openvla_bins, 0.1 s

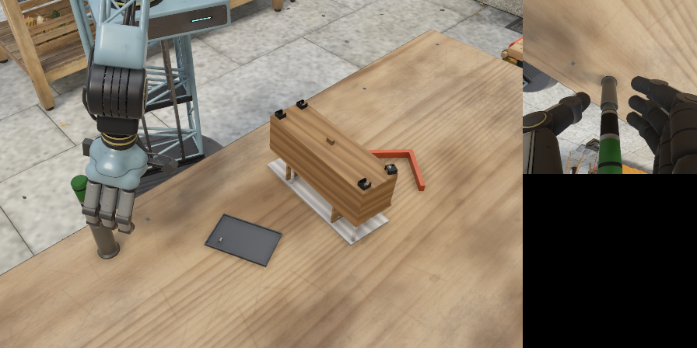R -275 61 960, -19 69 70, -16 68 -71, 56, tips 0 -41 176, 30 38 178, 0 38 178, -30 39 178. Base. Camera 1638, 0 -71 -71

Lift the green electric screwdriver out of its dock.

126 128 129 128 128 128 94 128 128 128 128 128 128 128 128 128 128 128 128 128 128 128
